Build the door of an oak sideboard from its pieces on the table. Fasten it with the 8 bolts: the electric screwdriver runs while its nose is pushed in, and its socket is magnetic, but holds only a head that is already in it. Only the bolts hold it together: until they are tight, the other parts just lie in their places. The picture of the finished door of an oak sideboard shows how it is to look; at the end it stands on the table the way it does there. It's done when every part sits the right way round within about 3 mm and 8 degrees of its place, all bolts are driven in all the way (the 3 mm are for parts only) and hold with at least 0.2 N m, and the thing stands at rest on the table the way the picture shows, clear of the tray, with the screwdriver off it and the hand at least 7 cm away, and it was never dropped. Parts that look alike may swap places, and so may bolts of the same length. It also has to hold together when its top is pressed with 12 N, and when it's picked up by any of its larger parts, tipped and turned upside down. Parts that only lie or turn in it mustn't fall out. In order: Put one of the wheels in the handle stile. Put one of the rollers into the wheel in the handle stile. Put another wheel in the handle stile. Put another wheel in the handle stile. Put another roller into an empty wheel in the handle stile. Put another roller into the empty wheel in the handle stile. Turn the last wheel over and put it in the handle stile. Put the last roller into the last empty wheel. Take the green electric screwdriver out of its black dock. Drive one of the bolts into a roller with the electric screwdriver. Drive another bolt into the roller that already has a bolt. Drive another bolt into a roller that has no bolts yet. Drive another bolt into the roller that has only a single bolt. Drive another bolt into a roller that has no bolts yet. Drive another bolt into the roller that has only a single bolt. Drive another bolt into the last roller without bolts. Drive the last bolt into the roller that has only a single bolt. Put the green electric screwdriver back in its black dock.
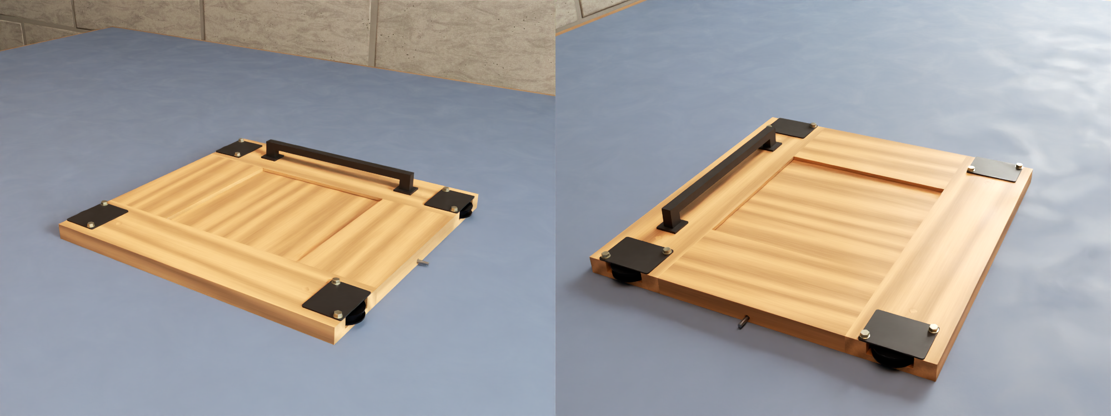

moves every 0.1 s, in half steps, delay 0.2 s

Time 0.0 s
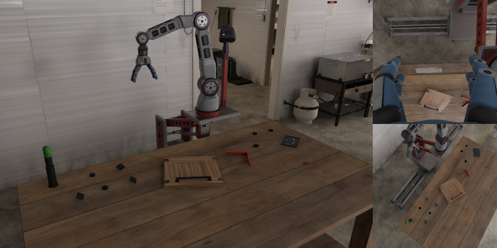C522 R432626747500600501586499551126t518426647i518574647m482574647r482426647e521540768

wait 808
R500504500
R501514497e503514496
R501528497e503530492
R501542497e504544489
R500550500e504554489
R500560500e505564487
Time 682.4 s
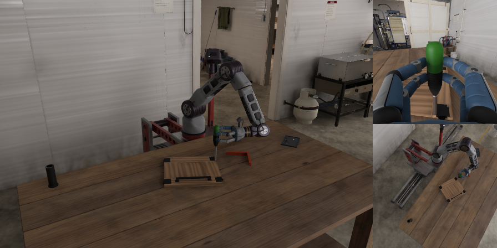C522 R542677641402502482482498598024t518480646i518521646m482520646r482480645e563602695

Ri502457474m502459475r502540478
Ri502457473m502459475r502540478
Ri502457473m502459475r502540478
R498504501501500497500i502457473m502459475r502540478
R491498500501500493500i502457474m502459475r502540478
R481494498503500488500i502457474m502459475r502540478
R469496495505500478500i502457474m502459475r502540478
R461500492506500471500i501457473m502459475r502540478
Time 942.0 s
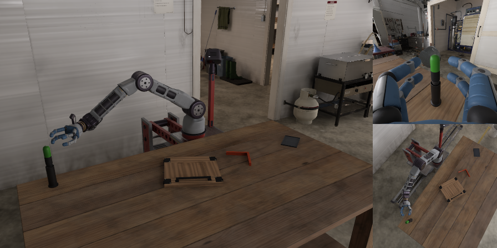C522 R342667603466501406406499534051t519466646i518533646m482533646r482466647e434620705

hold
hold
hold
hold
hold
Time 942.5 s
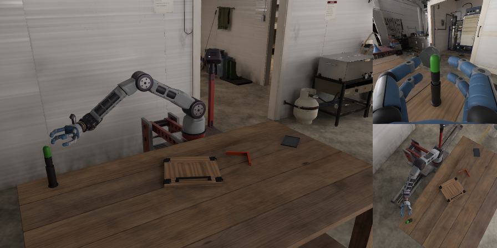C522 R342667603466501406406499534051t519466646i518533646m482533646r482466647e434620704

done
